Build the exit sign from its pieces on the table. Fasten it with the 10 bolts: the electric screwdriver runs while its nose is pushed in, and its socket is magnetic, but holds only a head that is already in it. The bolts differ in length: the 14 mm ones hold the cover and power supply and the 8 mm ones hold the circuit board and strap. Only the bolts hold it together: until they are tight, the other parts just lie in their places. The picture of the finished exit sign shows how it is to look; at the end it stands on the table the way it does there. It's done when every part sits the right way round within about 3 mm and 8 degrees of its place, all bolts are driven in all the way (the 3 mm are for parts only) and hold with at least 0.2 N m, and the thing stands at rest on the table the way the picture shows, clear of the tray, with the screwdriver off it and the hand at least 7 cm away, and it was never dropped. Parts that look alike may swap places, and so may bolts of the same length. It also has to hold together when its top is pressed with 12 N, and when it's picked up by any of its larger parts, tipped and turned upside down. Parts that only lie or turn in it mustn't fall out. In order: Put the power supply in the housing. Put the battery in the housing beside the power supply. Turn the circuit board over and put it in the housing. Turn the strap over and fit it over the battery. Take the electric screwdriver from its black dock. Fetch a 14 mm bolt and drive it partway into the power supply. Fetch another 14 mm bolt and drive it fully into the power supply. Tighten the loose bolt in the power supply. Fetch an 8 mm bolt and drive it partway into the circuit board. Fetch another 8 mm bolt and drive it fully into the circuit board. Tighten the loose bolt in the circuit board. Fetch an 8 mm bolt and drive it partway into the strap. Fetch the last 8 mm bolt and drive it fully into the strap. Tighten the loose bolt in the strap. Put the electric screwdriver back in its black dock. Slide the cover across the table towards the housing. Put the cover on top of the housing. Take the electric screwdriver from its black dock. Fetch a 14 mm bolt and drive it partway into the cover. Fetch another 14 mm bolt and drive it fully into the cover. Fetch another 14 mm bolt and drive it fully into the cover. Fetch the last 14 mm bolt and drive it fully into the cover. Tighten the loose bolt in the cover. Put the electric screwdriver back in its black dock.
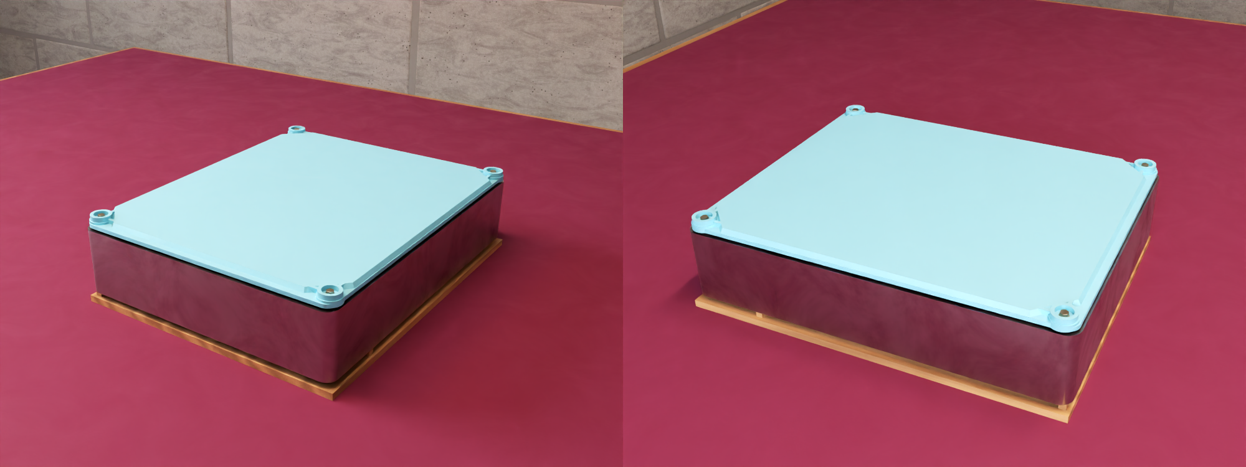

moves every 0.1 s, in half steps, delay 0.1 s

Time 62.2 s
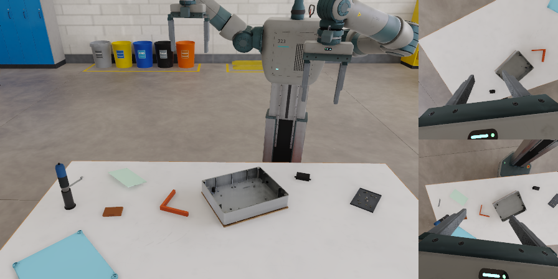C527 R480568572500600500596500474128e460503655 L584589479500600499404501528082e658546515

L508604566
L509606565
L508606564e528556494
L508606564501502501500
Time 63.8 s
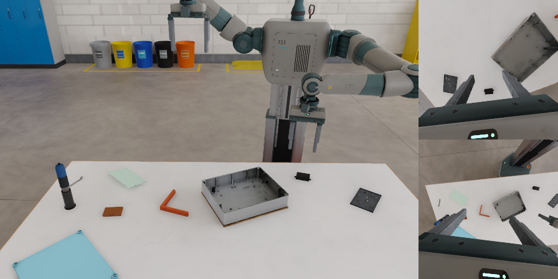C527 R480567572500600500596500474128e460503655 L592656525500600500405500530082e677583514

L539576592
L539574589
L539576589500502500500
L537576590
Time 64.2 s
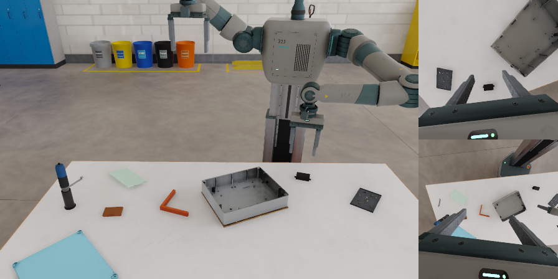C527 R480567572500600500596500474128e460503655 L598670541501600500405501531082e679592517

L536576592
L536576592
L537574593501502501500e507570527
L539572592
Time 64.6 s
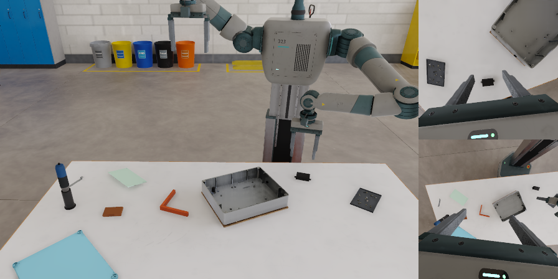C527 R480567572500600500596500474128e460503655 L604683556501600500405501531082e680605520

L537572593
L536572592500502500500
L530568580
L523560562e500554531
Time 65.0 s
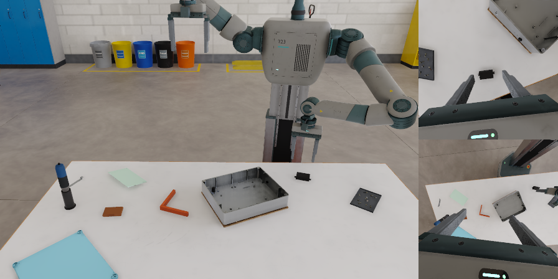C527 R480567572500600500596500474128e460503655 L610695571500600500405500532082e681618526

L513546538
L506534517
L503522506
L501512501
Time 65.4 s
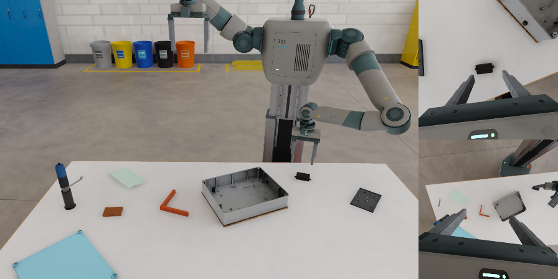C527 R480567572500600500596500474128e460503655 L612704579501600500406500533082e681625531

L501506501
hold
hold
hold
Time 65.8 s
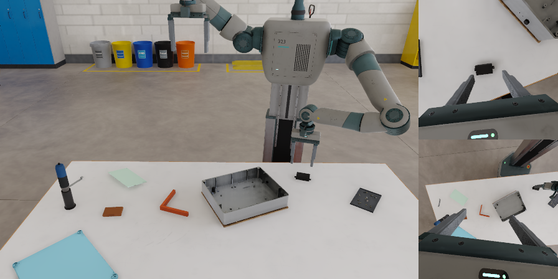C527 R480567572500600500596500474128e460503655 L612706579500600500406500533082e681626531

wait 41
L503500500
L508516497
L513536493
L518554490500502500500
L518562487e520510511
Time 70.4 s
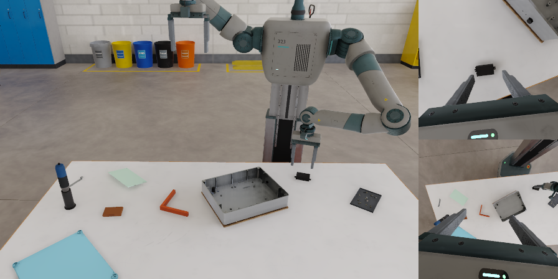C527 R480567572500600500596500474128e460503655 L613710578501600500406501533082e683627532

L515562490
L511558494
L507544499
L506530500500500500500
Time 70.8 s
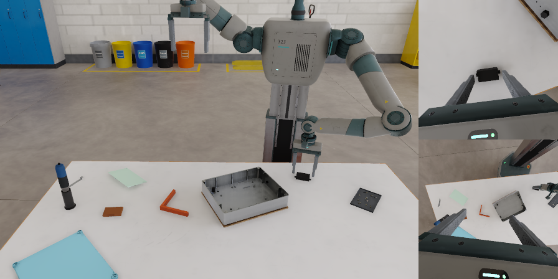C527 R480567572500600500596500474128e460503655 L615720576501600500406501534082e685629534

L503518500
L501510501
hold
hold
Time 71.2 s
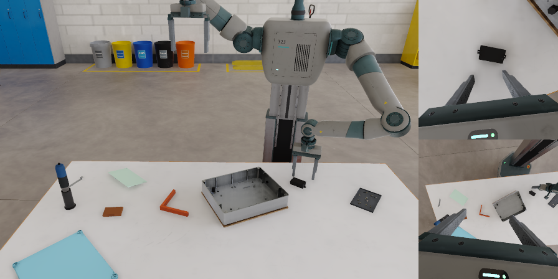C527 R480567572500600500596500474128e460503655 L616724576501600500406501534082e686631536

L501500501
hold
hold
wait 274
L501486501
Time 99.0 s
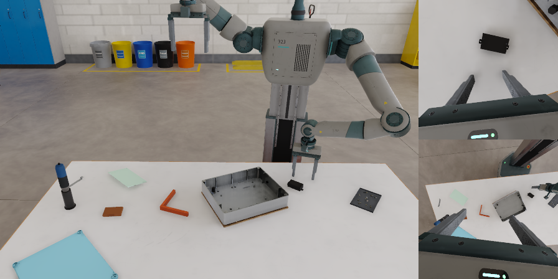C527 R480567572500600500596500474128e460503655 L616724576501600500406501534082e686631536

L501462501500502500500
L490438490500510500500e486462472
L470424473500522500500
L447424451500532500500
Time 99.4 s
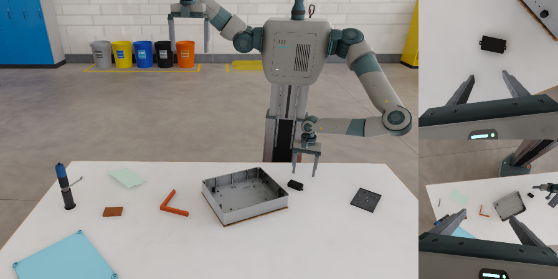C527 R480567572500600500596500474128e460503655 L615717575501600500407501536082e685629534

L432432435500538500500
L427444431500538500500e433428448
L432454438500534500500
L450472457500526500500
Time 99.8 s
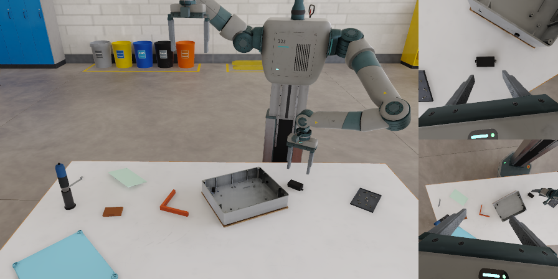C527 R480568572500600500596500474128e460503655 L604706565501600500417500555082e676618525

L473494476500516500500
L493510490
L501512499
L503508500
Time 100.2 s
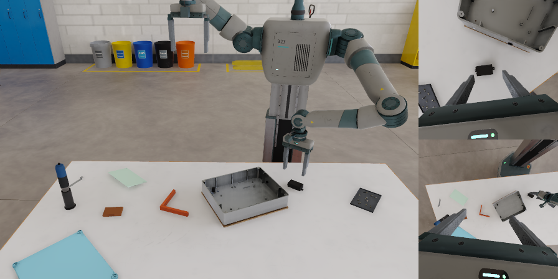C527 R480567572500600500596500474128e460503655 L599705560501600501422500563082e670613522

hold
hold
hold
hold
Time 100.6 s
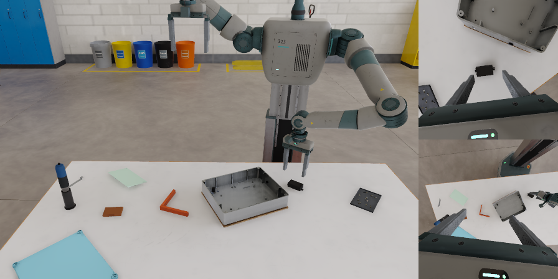C527 R480567572500600500596500474128e460503655 L599706560501600500422500563082e670613522

hold
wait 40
L506508500
L511526497500502500500
L517548494
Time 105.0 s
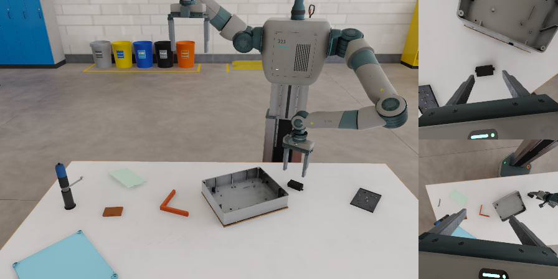C527 R480567572500600500596500474128e460503655 L599707560501600500422500563082e670614523

L518562493
L516566493500502503500e511526514
L510562496
L507552499
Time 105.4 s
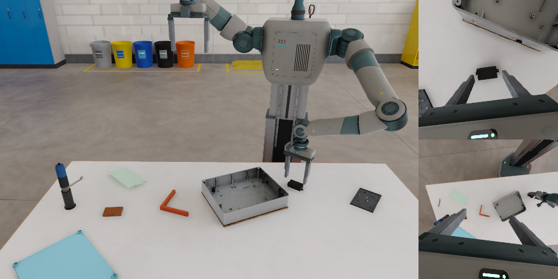C527 R480567572500600500596500474128e460503655 L601717559501600501423500564082e672618525

L503536500
L503522500
L503512500
L503506500
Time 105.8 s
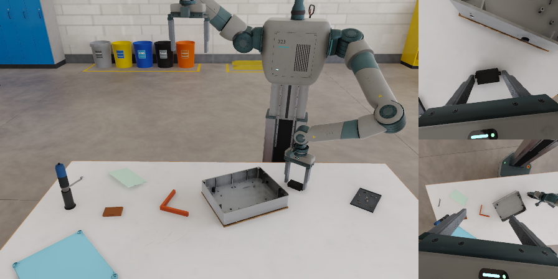C527 R480567572500600500596500474128e460503655 L602723559500600501423500564082e673621527

hold
hold
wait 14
L503500500500500500495
hold
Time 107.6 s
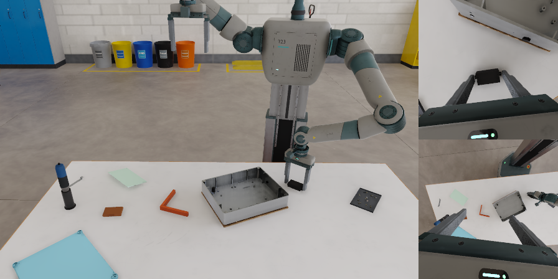C527 R480567572500600500596500474128e460503655 L602724559500600501423500564082e673622527

L501500501500500500495
L501498501500500500495
L501498501500500500495
L501498501500500500495
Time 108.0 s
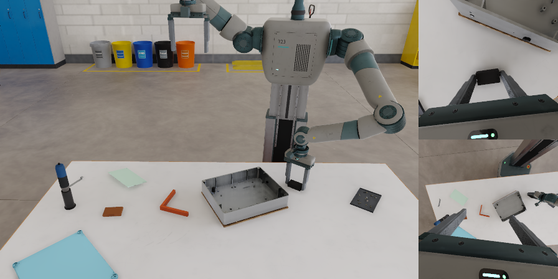C527 R480567572500600500596500474128e460503655 L602724559500600501423500564070e673622527

L501498501500500500495
L501498501500500500495
L501498501500500500495
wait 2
L503500500499500501495
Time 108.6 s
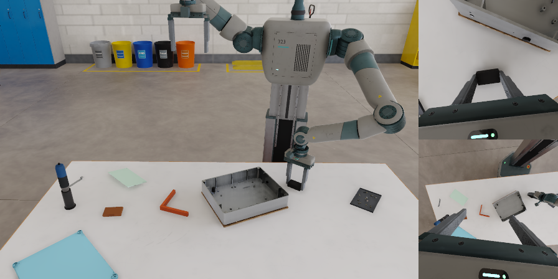C527 R480567572500600500596500474128e460503655 L602724559500600501423500564064e673622527

hold
hold
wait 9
L501488501
L503464500
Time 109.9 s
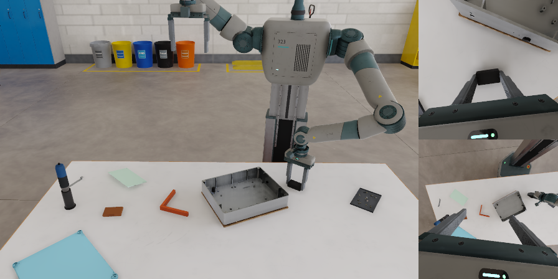C527 R480567572500600500596500474128e460503655 L602724558500600500423500564064e673622527

L501430499500500500500
L501400499e503442472
L501386499
L501386499
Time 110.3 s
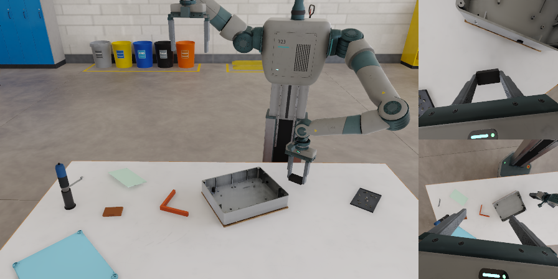C527 R480567572500600500596500474128e460503655 L602712558500600500423500564064e674617525

L503406500
L504442501
L504472501
hold
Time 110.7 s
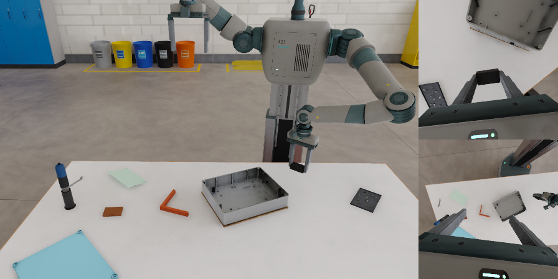C527 R480567572500600500596500474128e460503655 L602698558500600500423500564064e675608521

hold
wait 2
B500499500
B501493503
B503483509
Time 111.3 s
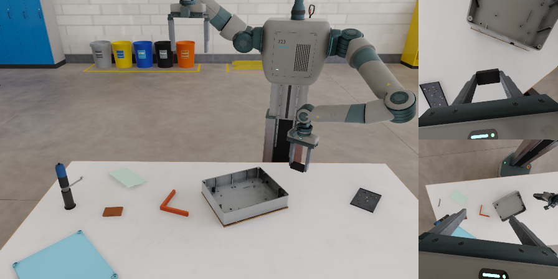C527 R480567572500600500596500474128e460503655 L602698558500600500423500564064e675607520

B506472515
B508462519
B509453523
B511446527
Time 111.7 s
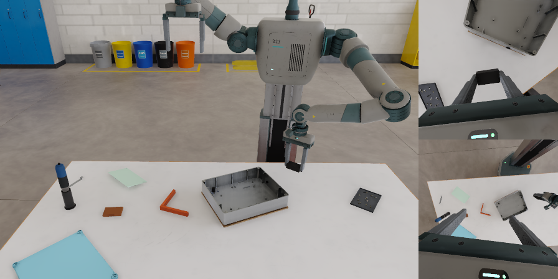C527 R473567567499600500597501477128e449503650 L595698558500600500421499561064e669607524

B512441530
B513439532
B513439532
B513441530
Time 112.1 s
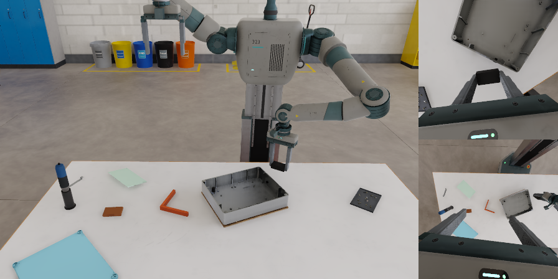C527 R454567558500600500599500486128e425503637 L577698559500600500416500554064e655607531

B512445528
B510450526
B508458522
B506467517
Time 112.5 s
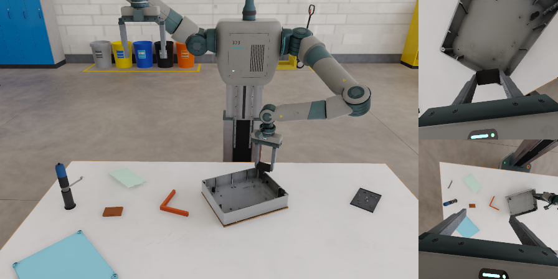C527 R438568545500600500600500495128e402503623 L561698558500600500411500546064e640607537

B504478511
B502489505
hold
hold
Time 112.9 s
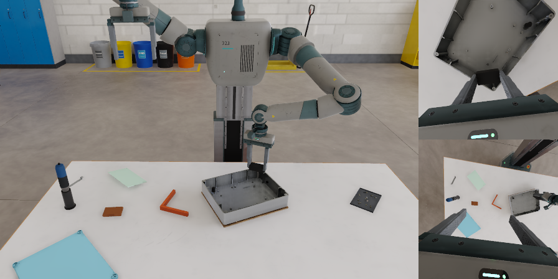C527 R432568540500600500600500498128e393502616 L554698557500600500410500543064e634607539

hold
hold
hold
hold
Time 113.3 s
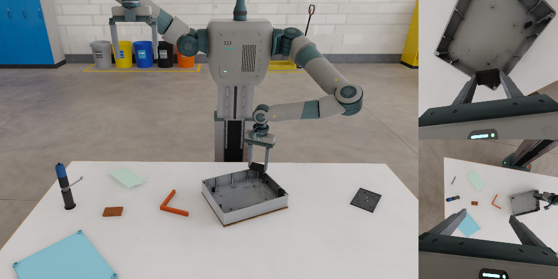C527 R433567541500600500600500498128e393503616 L554698557500600500410500543064e634607539

hold
hold
hold
hold
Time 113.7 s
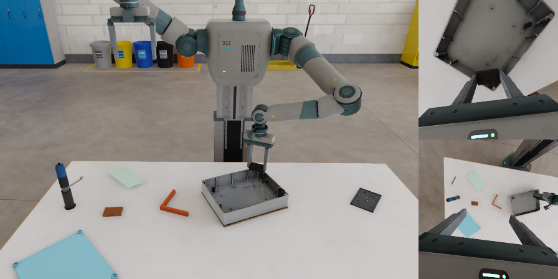C527 R432567540500600500600500498128e393503616 L554698557500600500410500543064e634607539

hold
hold
hold
hold
